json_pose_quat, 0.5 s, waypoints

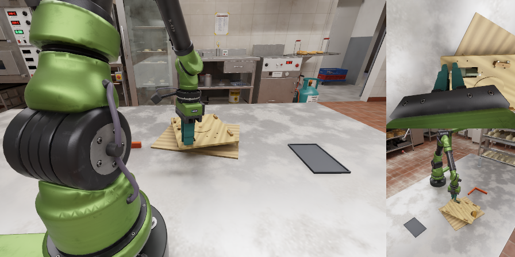R 311 -117 49, -2 5 -100, 94 33 0, 12. Camera -174 -122 314, 90 -2 -43, -3 -100 -1
{"arm": {"position": [0.311, -0.117, 0.049], "rotation": [0.021, -0.579, -0.815, -0.016], "gripper": 0.012}}

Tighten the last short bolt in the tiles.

{"arm": {"position": [0.309, -0.118, 0.049], "rotation": [0.024, -0.418, -0.908, -0.012]}}
